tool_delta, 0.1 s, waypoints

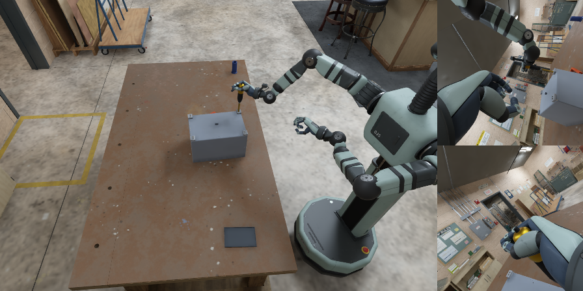R 78 871 1191, -94 -12 -33, -32 -9 94, 0, tips 13 34 102, 18 37 103, 5 30 100, -10 38 102. L 361 914 931, -79 57 23, 31 69 -65, 6, tips 14 -26 91, 15 -53 92, 5 -37 62, -9 -34 55. Base. Camera 1251, 0 75 67, 100 0 0

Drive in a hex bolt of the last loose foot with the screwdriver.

R497500499500500501500t506518492i495471477m500497498r500502500 L500500501500499499499t500500500i500500500m500500499r500500499 B500500500
